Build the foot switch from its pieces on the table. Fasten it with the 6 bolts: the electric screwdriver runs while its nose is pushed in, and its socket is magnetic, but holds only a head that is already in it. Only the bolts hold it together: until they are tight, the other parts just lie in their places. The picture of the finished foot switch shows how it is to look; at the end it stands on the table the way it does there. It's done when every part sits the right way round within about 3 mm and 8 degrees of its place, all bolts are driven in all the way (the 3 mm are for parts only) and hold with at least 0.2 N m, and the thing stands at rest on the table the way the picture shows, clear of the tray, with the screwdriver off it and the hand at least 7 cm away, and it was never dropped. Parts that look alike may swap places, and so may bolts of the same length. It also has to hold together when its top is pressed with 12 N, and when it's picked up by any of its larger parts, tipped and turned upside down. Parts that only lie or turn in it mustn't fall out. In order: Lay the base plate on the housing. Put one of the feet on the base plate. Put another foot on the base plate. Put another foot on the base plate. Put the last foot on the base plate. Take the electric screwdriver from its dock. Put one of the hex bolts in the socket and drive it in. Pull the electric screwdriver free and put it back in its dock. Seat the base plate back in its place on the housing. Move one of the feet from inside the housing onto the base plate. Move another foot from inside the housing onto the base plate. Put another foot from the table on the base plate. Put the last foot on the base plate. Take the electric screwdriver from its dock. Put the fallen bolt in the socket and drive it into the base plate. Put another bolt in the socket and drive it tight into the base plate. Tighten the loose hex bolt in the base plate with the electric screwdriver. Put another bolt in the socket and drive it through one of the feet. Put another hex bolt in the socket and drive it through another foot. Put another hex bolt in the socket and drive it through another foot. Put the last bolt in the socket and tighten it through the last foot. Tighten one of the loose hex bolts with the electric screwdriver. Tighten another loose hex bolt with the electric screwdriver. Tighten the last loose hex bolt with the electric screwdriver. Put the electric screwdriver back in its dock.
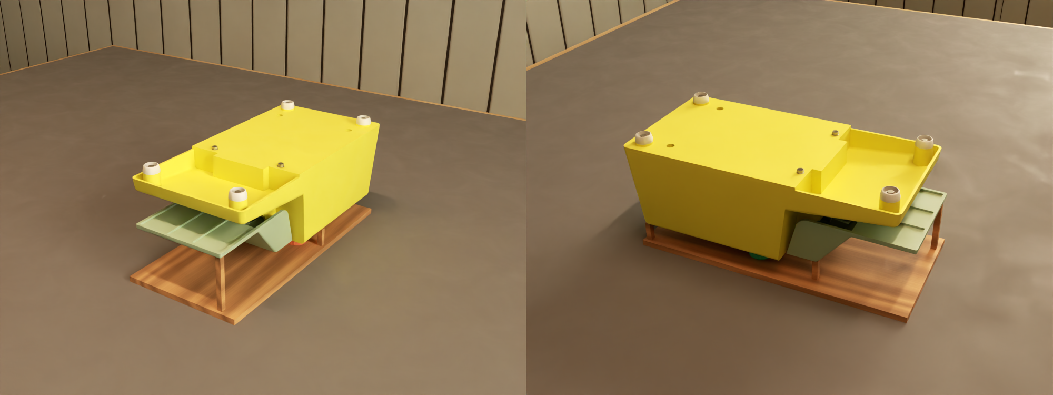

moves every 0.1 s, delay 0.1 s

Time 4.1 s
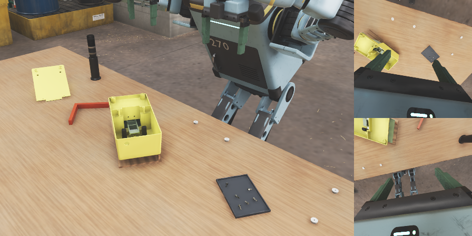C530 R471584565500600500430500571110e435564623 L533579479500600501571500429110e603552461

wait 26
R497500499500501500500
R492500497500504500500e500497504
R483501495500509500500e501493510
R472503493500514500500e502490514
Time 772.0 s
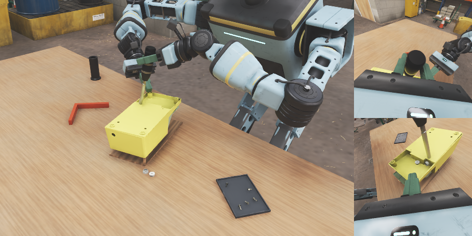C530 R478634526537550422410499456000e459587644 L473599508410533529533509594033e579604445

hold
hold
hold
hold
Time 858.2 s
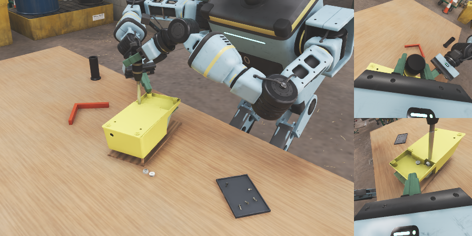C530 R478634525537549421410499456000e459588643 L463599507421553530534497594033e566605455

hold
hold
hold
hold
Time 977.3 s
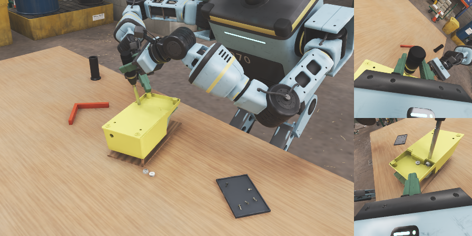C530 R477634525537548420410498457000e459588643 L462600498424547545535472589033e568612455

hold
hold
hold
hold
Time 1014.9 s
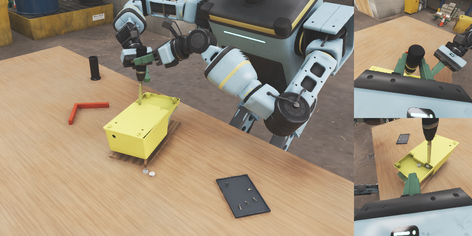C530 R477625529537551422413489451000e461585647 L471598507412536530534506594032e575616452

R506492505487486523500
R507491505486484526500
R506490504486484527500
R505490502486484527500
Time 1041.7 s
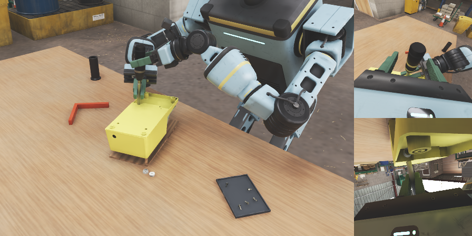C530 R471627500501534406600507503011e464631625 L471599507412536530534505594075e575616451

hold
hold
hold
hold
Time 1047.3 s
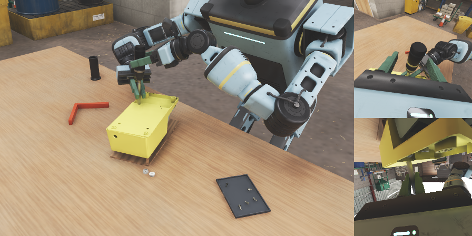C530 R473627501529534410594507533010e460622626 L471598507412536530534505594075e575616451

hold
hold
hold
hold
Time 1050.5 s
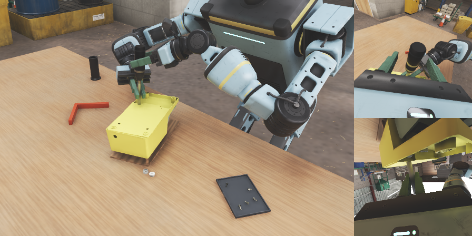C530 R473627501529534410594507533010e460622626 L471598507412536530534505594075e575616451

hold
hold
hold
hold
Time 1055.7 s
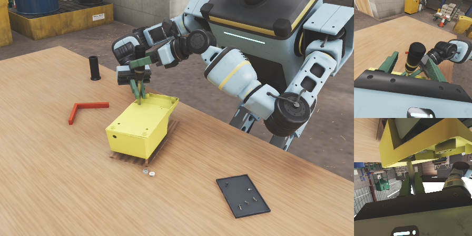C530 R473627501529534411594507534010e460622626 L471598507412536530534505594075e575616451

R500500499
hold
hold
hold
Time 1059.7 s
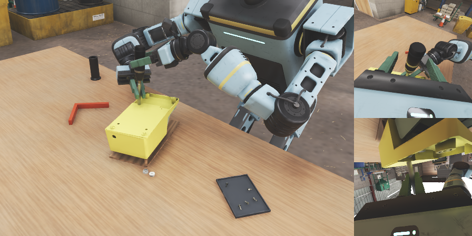C530 R473627501529534411594507533010e460622626 L471598507412536530534505594075e575616451

hold
hold
hold
hold
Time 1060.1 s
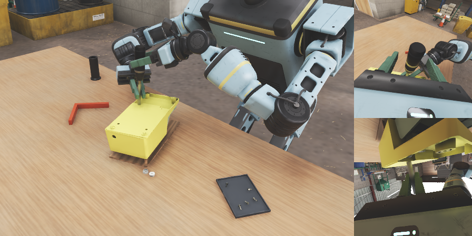C530 R473627501529534410594507533010e460622626 L471598507412536530534505594075e575616451

hold
hold
hold
hold
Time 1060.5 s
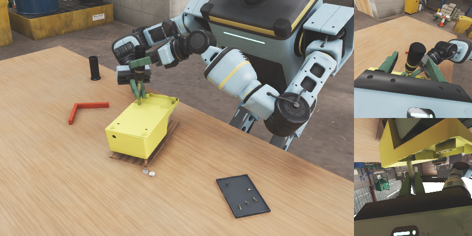C530 R473627501529534411594507534010e460622626 L471598507412536530534505594075e575616451

hold
hold
hold
hold
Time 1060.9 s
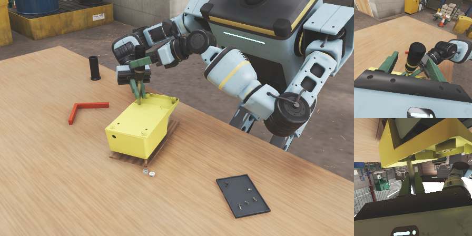C530 R473627501529534411594507534010e460622626 L471598507412536530534505594075e575616451

hold
hold
hold
hold
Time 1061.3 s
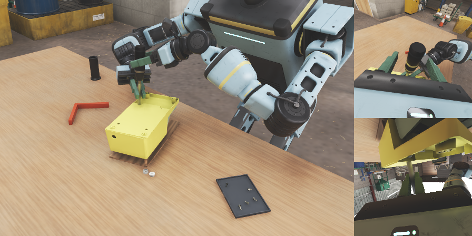C530 R473627501529534410594507533010e460622626 L471598507412536530534505594075e575616451

hold
hold
hold
hold
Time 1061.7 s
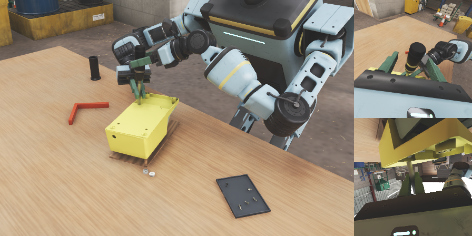C530 R473627501529534411594508534010e460622626 L471598507412536530534505594075e575616451

hold
hold
hold
hold
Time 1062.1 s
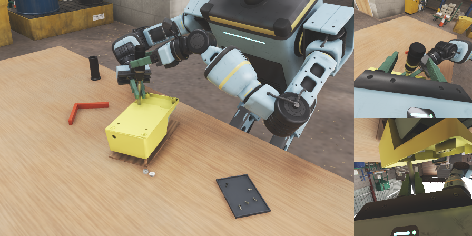C530 R473627501529534410594508533010e460622626 L471598507412536530534505594075e575616451

hold
hold
hold
hold
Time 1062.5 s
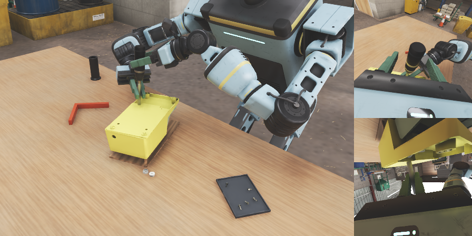C530 R473627501529534410594507533010e460622626 L471598507412536530534505594075e575616451

hold
hold
hold
hold
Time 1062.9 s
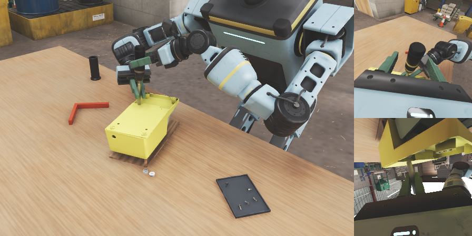C530 R473627501529534411594507534010e460622626 L471599507412536530534505594075e575616451

hold
hold
hold
hold
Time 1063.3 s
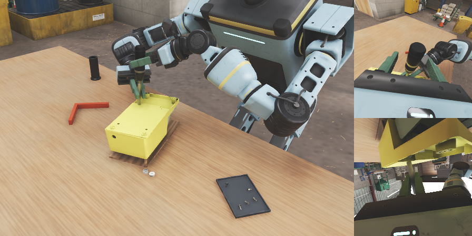C530 R473627501529534411594508534010e460622626 L471598507412536530534505594075e575616451

hold
hold
hold
hold
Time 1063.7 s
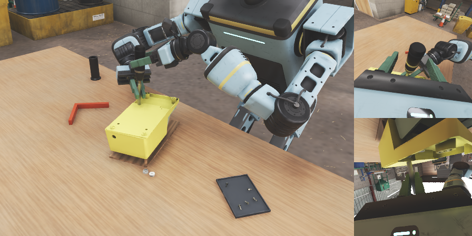C530 R473627501529534410594507533010e460622626 L471598507412536530534505594075e575616451

hold
hold
hold
hold
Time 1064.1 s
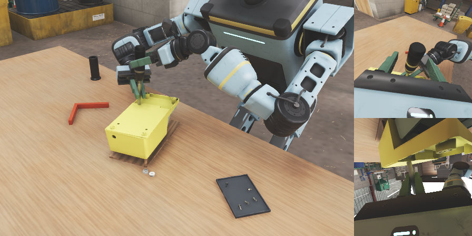C530 R473627501529534410594508533010e460622626 L471598507412536530534505594075e575616451

hold
hold
hold
hold
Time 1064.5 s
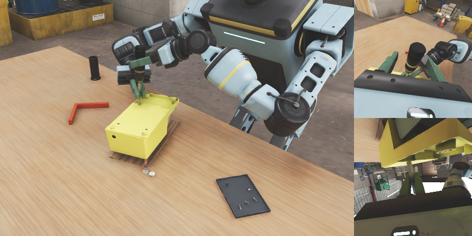C530 R473627501529534411594507534010e460622626 L471598507412536530534505594075e575616451

hold
hold
hold
hold
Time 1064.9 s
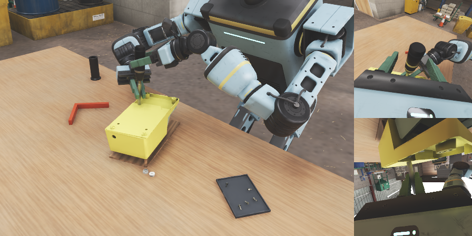C530 R473627501529534411594507534010e460622626 L471598507412536530534505594075e575616451

hold
hold
hold
hold
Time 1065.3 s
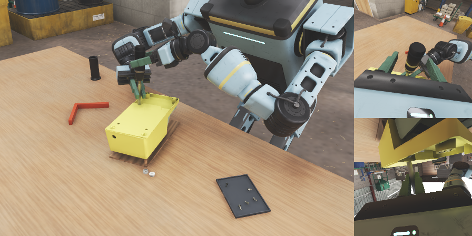C530 R473627501529534411594507533010e460622626 L471598507412536530534505594075e575616451

hold
hold
hold
hold
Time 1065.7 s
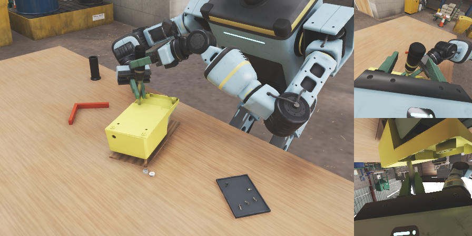C530 R473627501529534411594508534010e460622626 L471598507412536530534505594075e575616451

hold
hold
hold
hold
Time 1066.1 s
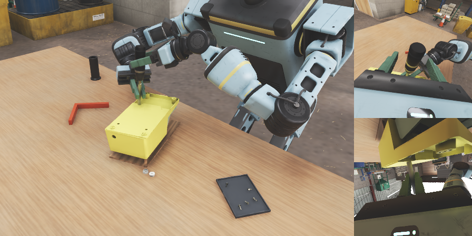C530 R473627501529534411594508534010e460622626 L471598507412536530534505594075e575616451

hold
hold
hold
hold
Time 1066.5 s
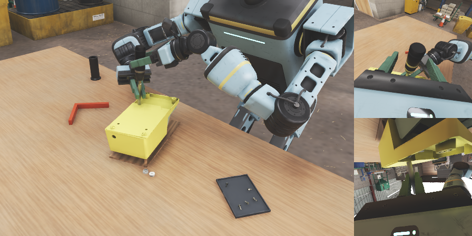C530 R473627501529534410594507533010e460622626 L471598507412536530534505594075e575616451

hold
hold
hold
hold
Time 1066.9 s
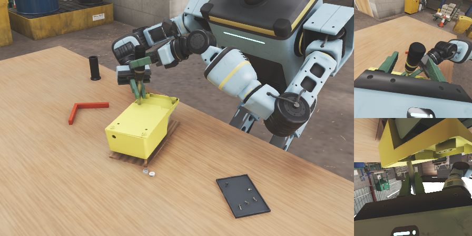C530 R473627501529534411594508533010e460622626 L471598507412536530534505594075e575616451

hold
hold
hold
hold
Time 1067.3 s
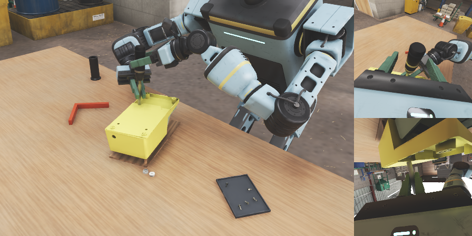C530 R473627501529534410594508533010e460622626 L471598507412536530534505594075e575616451

hold
hold
hold
hold
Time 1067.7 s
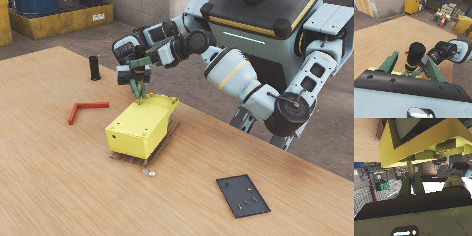C530 R473627501529534411594507534010e460622626 L471598507412536530534505594075e575616451

hold
hold
hold
hold
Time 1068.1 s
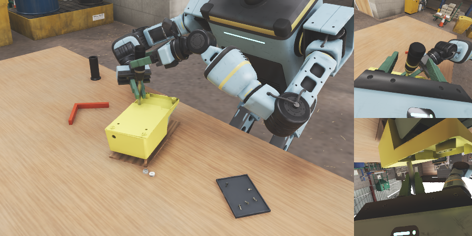C530 R473627501529534411594507533010e460622626 L471598507412536530534505594075e575616451

hold
hold
hold
hold
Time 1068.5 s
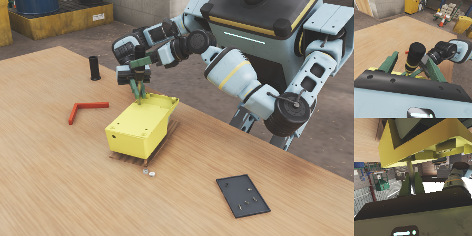C530 R473627501529534411594507534010e460622626 L471598507412536530534505594075e575616451

hold
hold
hold
hold
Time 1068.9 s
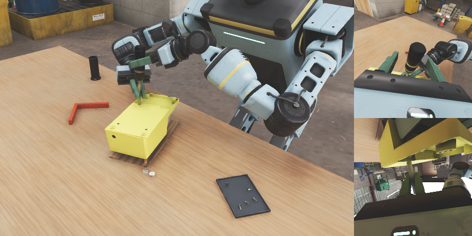C530 R473627501529534410594507534010e460622626 L471598507412536530534505594075e575616451

hold
hold
hold
hold
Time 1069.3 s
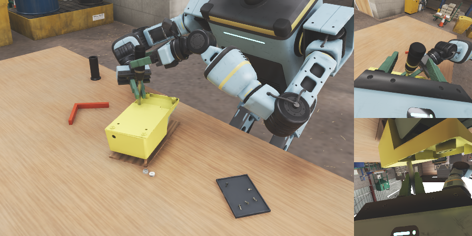C530 R473627501529534410594508533010e460622626 L471598507412536530534505594075e575616451

hold
hold
hold
hold
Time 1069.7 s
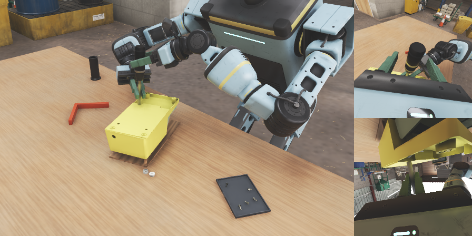C530 R473627501529534411594507533010e460622626 L471598507412536530534505594075e575616451

hold
hold
R501501499501498500500
R501501499500492500500
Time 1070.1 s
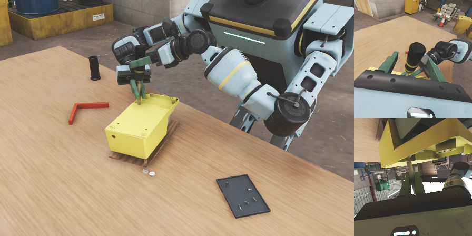C530 R473627501529534411594507533010e460622626 L471598507412536530534505594075e575616451

R502501500500486500500
R503501500500484501500
R503501500500484501500
R503501501500484500500
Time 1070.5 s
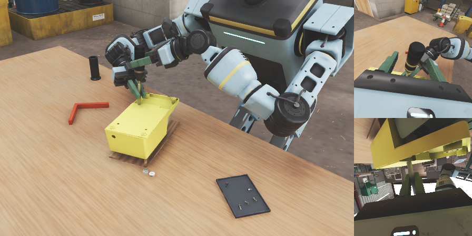C530 R473627501546534418585507551011e460624621 L471598507412536530534505594075e575616451

R503501501500484500500
R503501501500483500500
R503501501500483500500
R503501501500484500500
